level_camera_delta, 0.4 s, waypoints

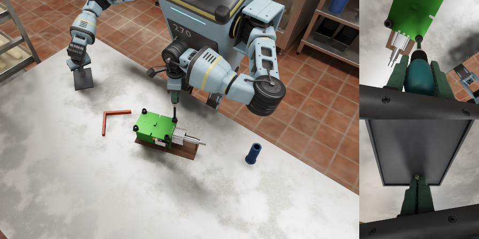R -517 1055 1087, -25 91 34, -81 0 -59, 2. L -1 795 686, -1 100 0, 7 0 100, 34. Base. Camera 1074, 2 81 58, 100 -2 0

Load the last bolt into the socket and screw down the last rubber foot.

R509465490492503497498 L499508500500500500467
